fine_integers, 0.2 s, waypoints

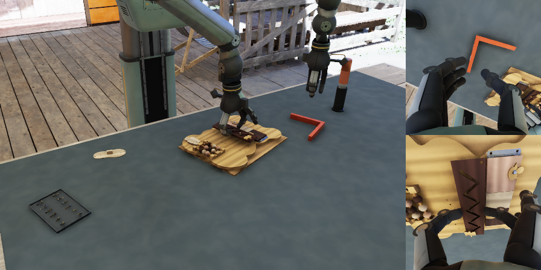R 470 62 45, 4 8 -100, -30 95 6, 35, tips 0 -28 129, 23 88 140, 0 25 131, -23 89 139. L 494 384 134, 0 0 -100, 56 -83 0, 28, tips 0 24 145, 23 -22 147, 0 -22 147, -23 -22 146. Base. Camera 1340 -570 644, -75 44 -50, 51 86 0
46958,6186,4547,-4621,30497,1144,3529,0,-2807,12898,2303,8804,13977,0,2493,13069,-2303,8893,13918,49361,38398,13426,29994,9249,11,2785,0,2384,14531,2303,-2199,14679,0,-2170,14679,-2303,-2189,14640,0,0,0

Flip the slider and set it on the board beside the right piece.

46958,6186,3547,-4622,30557,1145,2036,0,-2547,12791,2303,8784,14034,0,2018,12850,-2303,8902,13909,49360,38399,13426,29914,9161,74,2810,0,2463,14524,2303,-2202,14675,0,-2173,14675,-2303,-2192,14636,0,-49,-1
